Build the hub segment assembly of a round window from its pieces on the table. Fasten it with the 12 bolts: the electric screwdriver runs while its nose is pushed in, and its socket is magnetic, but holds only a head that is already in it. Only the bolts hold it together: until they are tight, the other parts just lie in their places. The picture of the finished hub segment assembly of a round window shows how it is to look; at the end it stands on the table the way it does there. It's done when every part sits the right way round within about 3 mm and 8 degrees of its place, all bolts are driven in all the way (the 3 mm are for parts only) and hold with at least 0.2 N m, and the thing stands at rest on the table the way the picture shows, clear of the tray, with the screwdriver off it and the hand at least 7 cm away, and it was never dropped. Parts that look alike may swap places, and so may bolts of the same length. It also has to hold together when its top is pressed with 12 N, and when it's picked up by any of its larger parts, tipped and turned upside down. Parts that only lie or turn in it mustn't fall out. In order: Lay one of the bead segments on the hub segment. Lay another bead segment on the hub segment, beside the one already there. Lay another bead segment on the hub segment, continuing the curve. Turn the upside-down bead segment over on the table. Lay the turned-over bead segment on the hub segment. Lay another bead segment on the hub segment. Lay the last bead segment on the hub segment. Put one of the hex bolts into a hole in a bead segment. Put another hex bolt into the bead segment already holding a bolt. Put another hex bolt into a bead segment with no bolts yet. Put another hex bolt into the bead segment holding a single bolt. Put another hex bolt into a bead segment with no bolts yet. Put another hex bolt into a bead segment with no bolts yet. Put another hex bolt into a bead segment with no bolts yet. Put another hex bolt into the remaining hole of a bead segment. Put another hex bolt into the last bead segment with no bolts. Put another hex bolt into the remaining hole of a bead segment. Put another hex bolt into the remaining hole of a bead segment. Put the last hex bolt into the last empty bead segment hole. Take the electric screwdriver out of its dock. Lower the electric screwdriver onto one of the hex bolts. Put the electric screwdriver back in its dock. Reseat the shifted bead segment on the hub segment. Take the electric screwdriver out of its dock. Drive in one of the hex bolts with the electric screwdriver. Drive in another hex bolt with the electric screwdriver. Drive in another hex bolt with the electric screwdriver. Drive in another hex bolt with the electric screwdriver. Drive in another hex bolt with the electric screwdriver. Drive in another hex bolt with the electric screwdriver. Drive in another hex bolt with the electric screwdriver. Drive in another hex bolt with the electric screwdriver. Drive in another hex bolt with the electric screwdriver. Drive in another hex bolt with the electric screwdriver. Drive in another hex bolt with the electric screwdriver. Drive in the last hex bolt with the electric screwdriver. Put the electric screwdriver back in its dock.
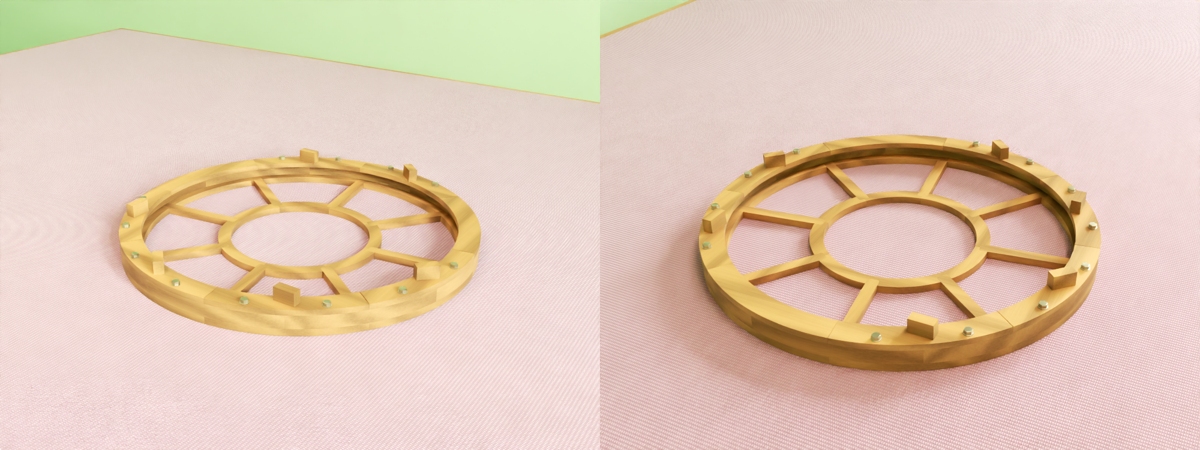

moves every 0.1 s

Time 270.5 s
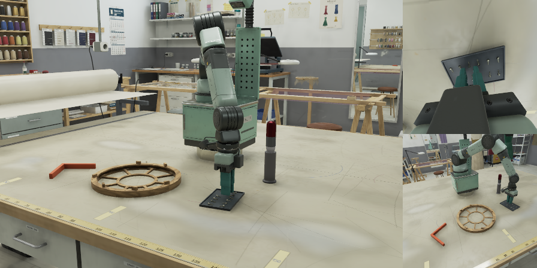C512 R519611542500600500456500410017e506486588

hold
hold
hold
hold
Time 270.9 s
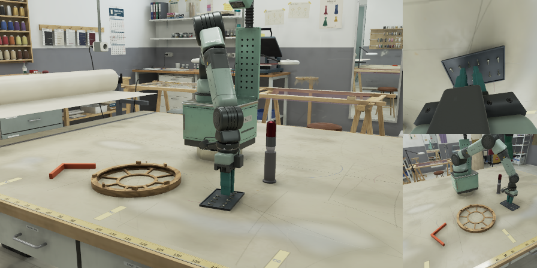C512 R519611542500600500456500410017e506486588

hold
hold
hold
hold
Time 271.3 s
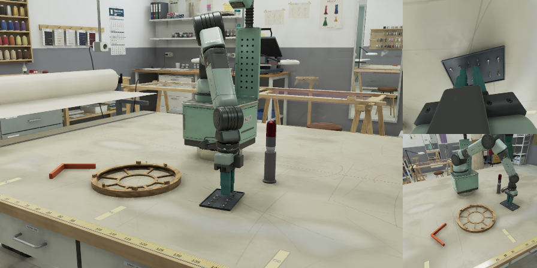C512 R519611542500600500456500410017e506486588

hold
hold
hold
hold
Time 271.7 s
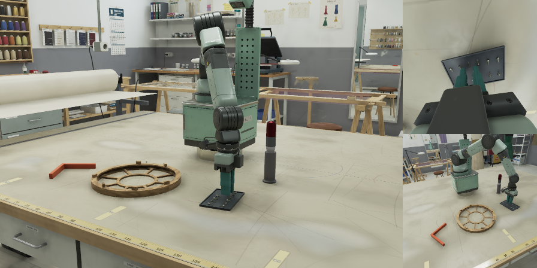C512 R519611542500600500456500410017e506486588

hold
hold
hold
hold
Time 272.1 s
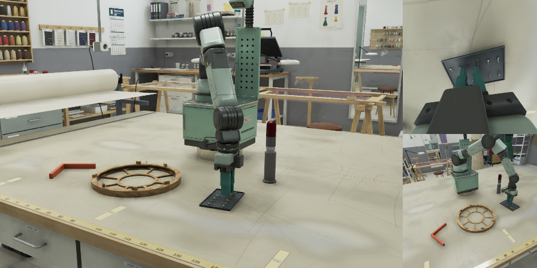C512 R519611542500600500456500410017e506486588

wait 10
R500500500500500500494
R500502500
R500504500
R500505499
R499504499
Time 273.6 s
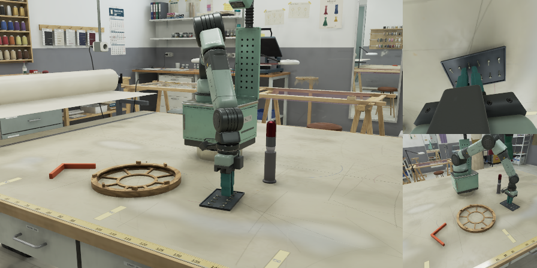C512 R519612542500600500456500410011e506487588

R499504500501500500500
R499505500
R500505500
R501503500
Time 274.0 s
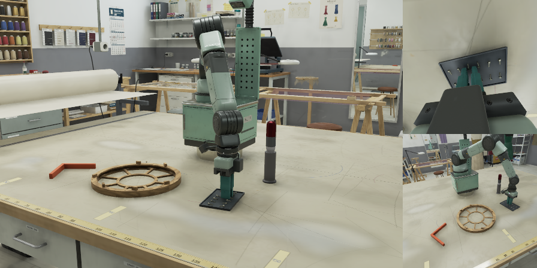C512 R519614542500600501456501410011e506488587

R501502500
R500502500
R500502501
hold
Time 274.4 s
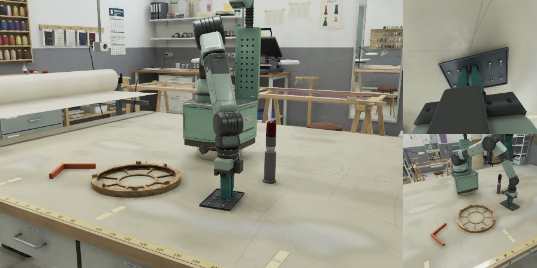C512 R519615542500600501456501410011e506489587

R500501500
R500501500500500500489
hold
hold
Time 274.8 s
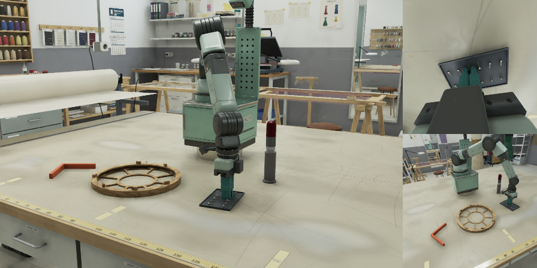C512 R519615542500600501456501410006e506489587

hold
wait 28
R500500501
R499492502
R496482504500501502500
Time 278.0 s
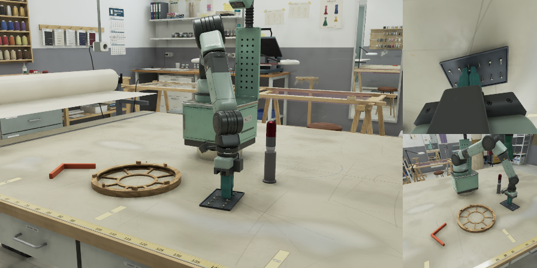C512 R519613543500600500456500410006e506488587

R486473512502504505500
R477469521505507509500
R469472528507509511500
R466478532509510513500
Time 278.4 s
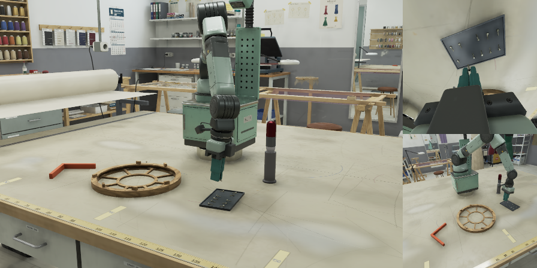C512 R509601552488599508447500415006e509477592

R464483534509511513500
R465486534510512513500
R464490534510512513500
R463492534511511513500
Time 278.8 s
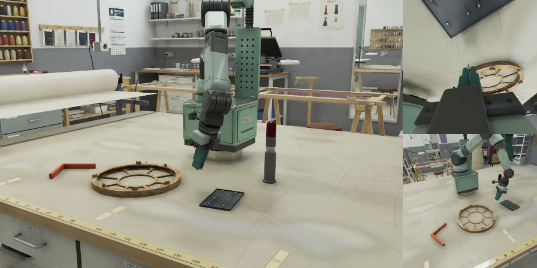C512 R494596566473593524434500425006e512472595

R463494533511511512500
R464495532512511512500e502508495
R467497531512511511500
R466497532512511511500
